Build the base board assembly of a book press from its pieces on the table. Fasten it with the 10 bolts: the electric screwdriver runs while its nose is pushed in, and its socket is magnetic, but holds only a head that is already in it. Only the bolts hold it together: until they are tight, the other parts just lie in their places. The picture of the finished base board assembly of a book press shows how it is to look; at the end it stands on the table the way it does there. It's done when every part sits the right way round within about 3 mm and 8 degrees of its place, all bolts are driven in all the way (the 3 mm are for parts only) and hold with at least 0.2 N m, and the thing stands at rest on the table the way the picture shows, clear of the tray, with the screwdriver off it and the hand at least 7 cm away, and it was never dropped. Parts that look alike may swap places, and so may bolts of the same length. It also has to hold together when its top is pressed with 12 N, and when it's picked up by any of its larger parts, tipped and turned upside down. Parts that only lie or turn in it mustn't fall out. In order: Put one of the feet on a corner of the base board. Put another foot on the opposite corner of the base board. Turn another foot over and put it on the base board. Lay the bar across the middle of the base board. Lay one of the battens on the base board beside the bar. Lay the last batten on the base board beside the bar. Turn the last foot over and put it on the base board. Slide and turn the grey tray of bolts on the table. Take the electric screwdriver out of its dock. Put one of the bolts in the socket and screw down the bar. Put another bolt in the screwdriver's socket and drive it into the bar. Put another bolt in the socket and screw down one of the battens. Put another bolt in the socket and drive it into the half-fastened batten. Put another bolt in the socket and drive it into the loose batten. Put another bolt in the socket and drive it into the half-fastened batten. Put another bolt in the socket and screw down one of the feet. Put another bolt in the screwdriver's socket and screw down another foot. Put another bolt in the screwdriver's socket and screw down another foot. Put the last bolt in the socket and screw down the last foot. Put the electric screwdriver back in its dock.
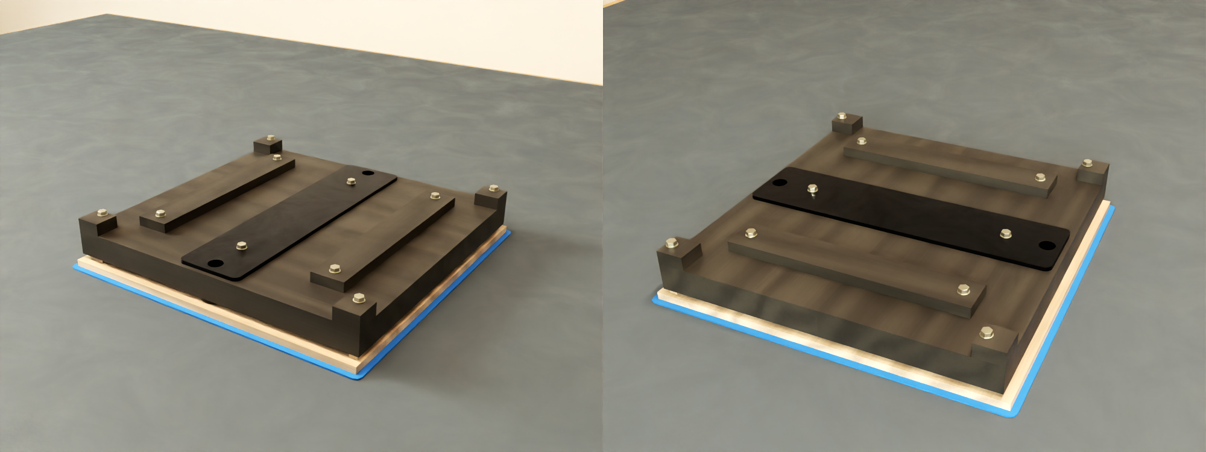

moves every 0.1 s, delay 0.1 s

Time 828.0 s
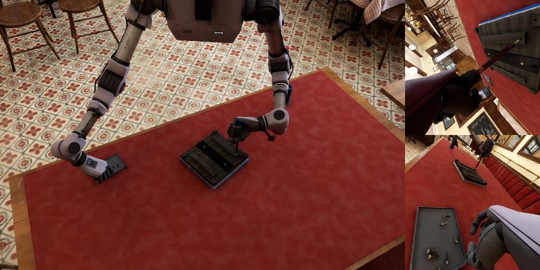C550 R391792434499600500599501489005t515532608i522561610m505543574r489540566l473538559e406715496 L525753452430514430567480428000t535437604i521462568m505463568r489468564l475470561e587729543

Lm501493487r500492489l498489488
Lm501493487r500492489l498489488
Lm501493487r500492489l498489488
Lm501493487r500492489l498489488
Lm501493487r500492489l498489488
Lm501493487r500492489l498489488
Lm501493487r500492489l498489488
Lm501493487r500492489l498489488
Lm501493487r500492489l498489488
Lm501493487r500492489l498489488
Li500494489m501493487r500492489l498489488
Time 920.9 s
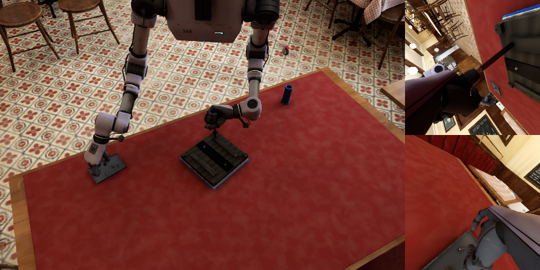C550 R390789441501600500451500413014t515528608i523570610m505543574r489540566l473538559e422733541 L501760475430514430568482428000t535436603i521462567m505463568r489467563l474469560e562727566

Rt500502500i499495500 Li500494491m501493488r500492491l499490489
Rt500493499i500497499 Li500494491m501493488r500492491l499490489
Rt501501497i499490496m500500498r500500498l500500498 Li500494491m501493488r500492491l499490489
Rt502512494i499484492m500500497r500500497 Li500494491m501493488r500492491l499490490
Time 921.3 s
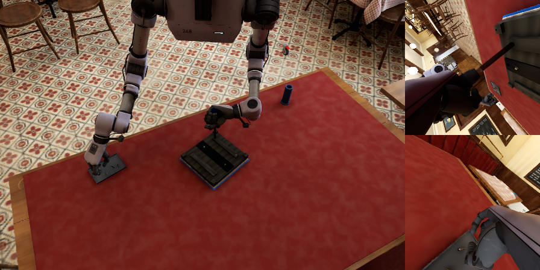C550 R390789441501600500451500413007t515531608i522563609m505543574r489540566l473538559e422733541 L501760475430514430568482428000t535436603i521462567m505463568r489467563l474469560e562727566

Rt502519492i498482490m500500497r500500497l500500497 Li500494491m501493488r500492491l499490490
Rt501514495i499490495m500500497r500500497 Li500494491m501493488r500492491l499490489
R500501501t499494505i501511506m500500503r500500503l500500502 Li500494491m501493488r500492491l499490489
R496504505l500500503 Li500494491m501493488r500492491l499490489
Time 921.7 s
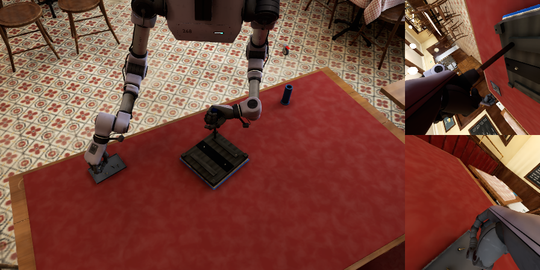C550 R390789441501600500451500413000t516540604i521550604m505543570r489540562l473538556e422733541 L501760475430514430568482428000t535436603i521462567m505463568r489467563l474469560e562727566

R492507509500499500500 Li500494491m501493488r500492491l499490489
R490507510 Li500494491m501493488r500492491l499490489
R492506508500499500500 Li500494491m501493488r500492491l499490490
R495503504t500499500 Li500494491m501493488r500492491l499490490
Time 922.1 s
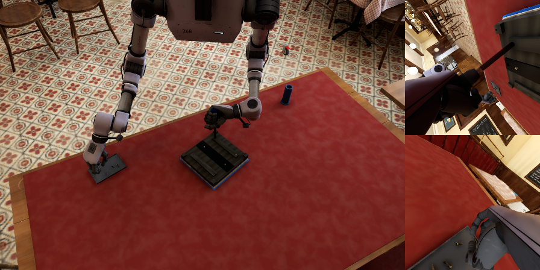C550 R387792443501600500452500412004t516533609i522561610m505543574r489540566l473538559e420732543 L501760475430514430568482428000t535436603i521462567m505463568r489467563l474469560e562727566

R499502502 Li500494491m501493488r500492491l499490490
Li500494491m501493488r500492491l499490489
Li500494491m501493488r500492491l499490489
Li500494491m501493488r500492491l499490489
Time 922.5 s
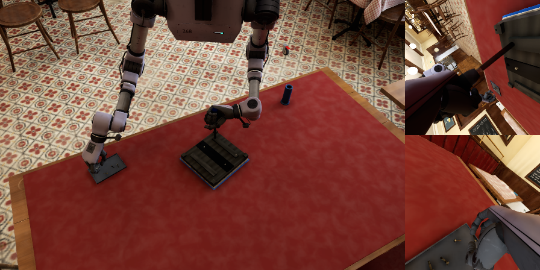C550 R386792444501600500452500412005t515532609i522561610m505543574r489540566l473538559e418732544 L501760475430514430568482428000t535436603i521462567m505463568r489467563l474469560e562727566

Li500494491m501493488r500492491l499490489
Li500494491m501493488r500492491l499490489
Li500494491m501493488r500492491l499490490
Li500494491m501493488r500492491l499490490
Li500494491m501493488r500492491l499490490
Li500494491m501493488r500492491l499490489
Li500494491m501493488r500492491l499490489
Li500494491m501493488r500492491l499490489
Li500494491m501493488r500492491l499490489
Li500494491m501493488r500492491l499490489
Li500494491m501493488r500492491l499490489
Li500494491m501493488r500492491l499490490
Li500494491m501493488r500492491l499490490
Li500494491m501493488r500492491l499490490
Li500494491m501493488r500492491l499490489
Li500494491m501493488r500492491l499490489
Li500494491m501493488r500492491l499490489
Li500494491m501493488r500492491l499490489
Li500494491m501493488r500492491l499490489
Li500494491m501493488r500492491l499490489
Li500494491m501493488r500492491l499490490
Li500494491m501493488r500492491l499490490
Li500494491m501493488r500492491l499490490
Li500494491m501493488r500492491l499490489
Li500494491m501493488r500492491l499490489
Li500494491m501493488r500492491l499490489
Li500494491m501493488r500492491l499490489
Li500494491m501493488r500492491l499490489
Li500494491m501493488r500492491l499490489
Li500494491m501493488r500492491l499490490
Li500494491m501493488r500492491l499490490
Li500494491m501493488r500492491l499490490
Li500494491m501493488r500492491l499490489
Li500494491m501493488r500492491l499490489
Li500494491m501493488r500492491l499490489
Li500494491m501493488r500492491l499490489
Li500494491m501493488r500492491l499490489
Li500494491m501493488r500492491l499490489
Li500494491m501493488r500492491l499490490
Li500494491m501493488r500492491l499490490
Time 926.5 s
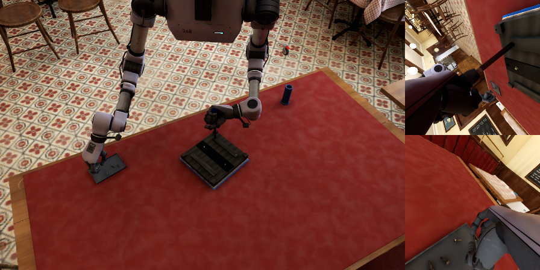C550 R386792444500600500452500412005t515532609i522561610m505543574r489540566l473538559e418732544 L501760475430514430568482428000t535436603i521462567m505463568r489467563l474469560e562727566

Li500494491m501493488r500492491l499490490
Li500494491m501493488r500492491l499490489
Li500494491m501493488r500492491l499490489
Li500494491m501493488r500492491l499490489
Li500494491m501493488r500492491l499490489
Li500494491m501493488r500492491l499490489
Li500494491m501493488r500492491l499490489
Li500494491m501493488r500492491l499490490
R501502500500498500500 Li500494491m501493488r500492491l499490490
R503506498500495500500 Li500494491m501493488r500492491l499490490
R505510497500493500500 Li500494491m501493488r500492491l499490489
R507513496500491500500 Li500494491m501493488r500492491l499490489
R506513497500492500500 Li500494491m501493488r500492491l499490489
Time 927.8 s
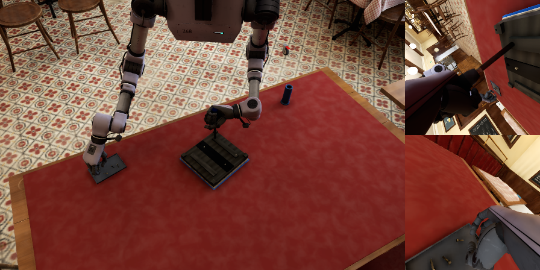C550 R387794444500600500456500410005t515532609i522561610m505543574r489540566l473538559e419732543 L501760475430514430568482428000t535436603i521462567m505463568r489467563l474469560e562727566

R503512499500496500500 Li500494491m501493488r500492491l499490489
R501511501 Li500494491m501493488r500492491l499490489
R501508501 Li500494491m501493488r500492491l499490489
R501506500 Li500494491m501493488r500492491l499490490
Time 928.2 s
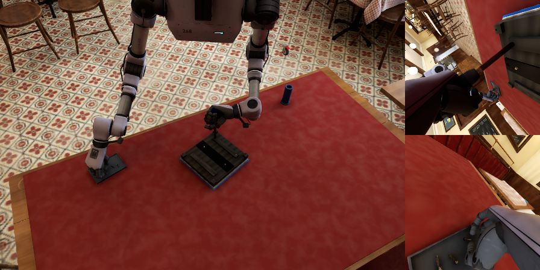C550 R388800443500600500464500407005t515532609i522561610m505543574r489540566l473538559e420733541 L501760475430514430568482428000t535436603i521462567m505463568r489467563l474469560e562727566

R500505500t500501500i500499500 Li500494491m501493488r500492491l499490490
Rt500504500i500496500 Li500494491m501493488r500492491l499490490
Rt500505500i500495500 Li500494491m501493488r500492491l499490489
R501501501500499500500i500495500 Li500494491m501493488r500492491l499490489
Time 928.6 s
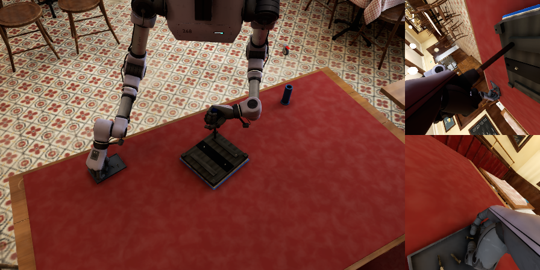C550 R388802442500600500464500407004t516533608i522560610m505543574r489540566l473538559e421733540 L501760475430514430568482428000t535436603i521462567m505463568r489467563l474469560e562727566

Rt500503500i500495500 Li500494491m501493488r500492491l499490489
Rt500503500i500495500 Li500494491m501493488r500492491l499490489
Rt500503500i500495500 Li500494491m501493488r500492491l499490489
Rt500503500 Li500494491m501493488r500492491l499490489
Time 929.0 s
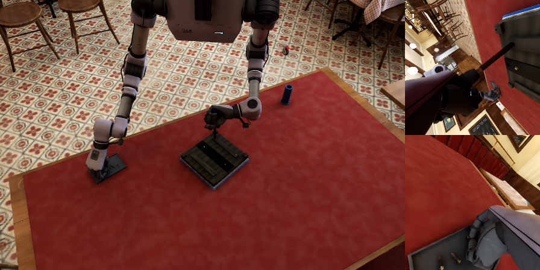C550 R389802442500600500465500406000t516538608i521553610m505543574r489540566l473538559e421733540 L501760475430514430568482428000t535436603i521462567m505463568r489467563l474469560e562727566

R500500501t500499500i500499500 Li500494491m501493488r500492491l499490490
Rt501503498i500496497m500500499r500500499l500500499 Li500494491m501493488r500492491l499490490
Rt501505497i500495496m500500498r500500498 Li500494491m501493488r500492491l499490489
Ri500495497m500500497r500500497l500500498 Li500494490m501493488r500492491l499490489
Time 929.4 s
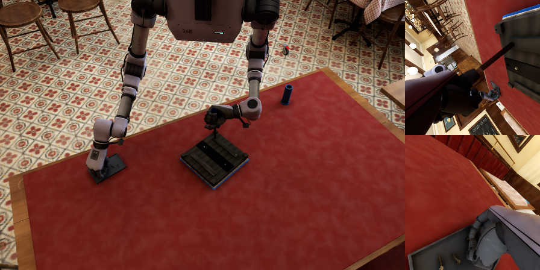C550 R388802443500600500465500406000t515539608i521551610m505543574r489540566l473538559e421733540 L501760475430514430568482428000t535436603i521462567m505463568r489467563l474469560e562727566

Rl500500498 Li500494490m501493488r500492491l499490489
Rt501504499 Li500494491m501493488r500492491l499490489
Li500494491m501493488r500492491l499490490
Li500494491m501493488r500492491l499490490
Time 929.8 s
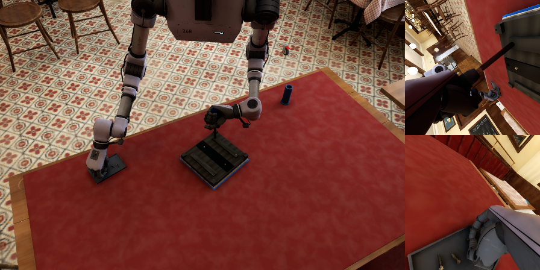C550 R388802443500600500465500406000t515540608i521550610m505543571r489540563l473538557e421733540 L501760475430514430568482428000t535436603i521462567m505463568r489467563l474469560e562727566

Li500494491m501493488r500492491l499490490
Li500494491m501493488r500492491l499490489
Li500494491m501493488r500492491l499490489
R500499501 L501501502i500494491m501493488r500492491l499490489
R500496501 L501498503i500494491m501493488r500492491l499490489
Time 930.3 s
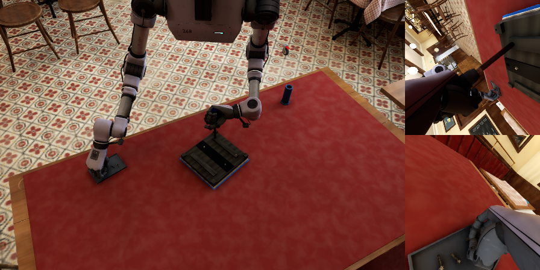C550 R388802443500600500465500406000t515540608i521550610m505543571r489540563l473538557e421733540 L501760475430514430568482428000t535436603i521462567m505463568r489467563l474469560e562727566

R501492501 L501495503i500494491m501493488r500492491l499490489
R501488501 L501493502i500494491m501493488r500492491l499490489
R500483500 L501488501i500494491m501493488r500492491l499490490
R500477500 L501484499500500500500i500494491m501493488r500492491l499490490
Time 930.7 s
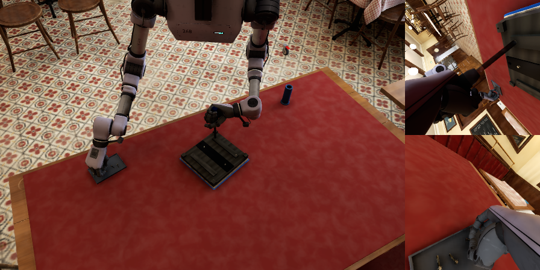C550 R389798443500600500465500406000t515540608i521550610m505543571r489540563l473538557e420733542 L502758476430513430568482429000t535436603i521462567m505463568r489467563l474469560e562727566

R505470498500500497500 L499481494499501501500i500494491m501493488r500492491l499490489
R513465495500499494500 L498478489497501503500i500494491m501493488r500492491l499490489
R525468490499497488500 L496476481496502506500i500494491m501493488r500492491l499490489
R537476486499495482500 L495475475494503508500i500494491m501493488r500492491l499490489
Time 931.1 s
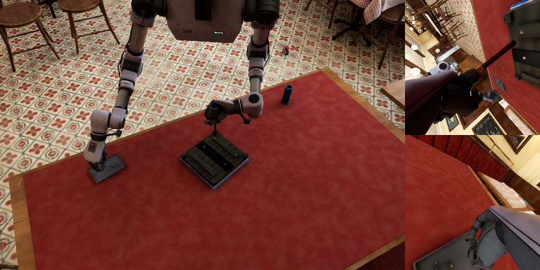C550 R391786442504600500466501406000t515540608i521550610m505543571r489540563l473538557e416731544 L501749474429510431567482428000t535436603i521462567m505463568r489467563l474469560e563727565

R544482483499494479500 L495474471493503508500i500494491m501493488r500492491l499490489
R547484482499494478500t502504498 L495474470493503508500i500494491m501493488r500492491l499490489
R547486482499494478500 L495474471493504509500i500494491m501493488r500492491l499490489
R546487482499494478500 L495475472493504509500i500494491m501493488r500492491l499490489
